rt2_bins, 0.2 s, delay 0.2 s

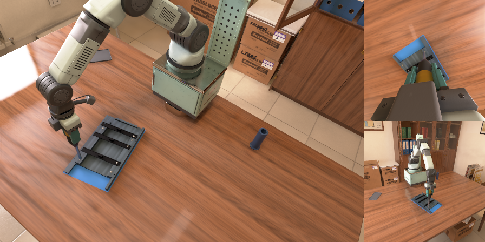R 532 -122 947, 0 0 -100, -13 -99 0, 37. Camera 781 397 1703, -56 -28 -78, -57 81 12

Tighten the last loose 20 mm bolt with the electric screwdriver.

0 122 159 131 128 128 128 255
